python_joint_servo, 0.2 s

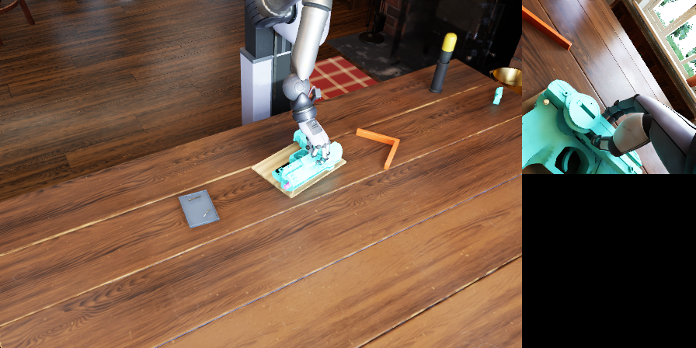R joints 133 -8 -27 111 -77 34 69, 496 -244 69, -10 -1 -100, 98 16 -10, 26, tips 13 19 104, 20 57 106, 5 57 105, -8 36 47. Torso joints 698. Base. Camera 1274 -870 884, -64 38 -67, 50 87 1
arm.servo_j([2.315, -0.148, -0.470, 1.942, -1.345, 0.591, 1.207])
arm.gripper.move(0.026)
arm.move_thumb(0.013, 0.019, 0.104)
arm.move_index(0.020, 0.057, 0.106)
arm.move_middle(0.005, 0.057, 0.105)
arm.move_ring(-0.008, 0.036, 0.047)
torso.move(0.698)
base.move(0.000, 0.000, 0.000)

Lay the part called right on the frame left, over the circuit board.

arm.servo_j([2.312, -0.147, -0.468, 1.940, -1.340, 0.591, 1.203])
arm.gripper.move(0.011)
arm.move_thumb(0.015, 0.040, 0.098)
arm.move_index(0.019, 0.047, 0.103)
arm.move_middle(0.004, 0.049, 0.103)
